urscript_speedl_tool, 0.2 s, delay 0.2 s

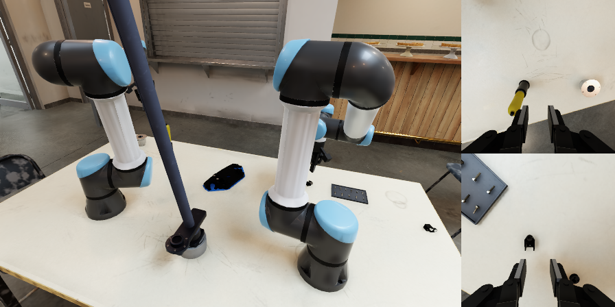R 361 585 937, -4 100 2, -92 -3 -39, 32. L -414 380 1179, 0 100 1, -79 0 61, 26. Camera 682, 0 48 88, 100 -1 0

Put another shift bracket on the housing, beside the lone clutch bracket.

speedl(in_tool([0.001, -0.003, 0.025, 0.02, 0.05, -0.02]), a=5) # right
rq_move(160) # right
speedl(in_tool([0.000, 0.000, 0.000, 0.00, 0.00, 0.00]), a=5) # left
rq_move(177) # left
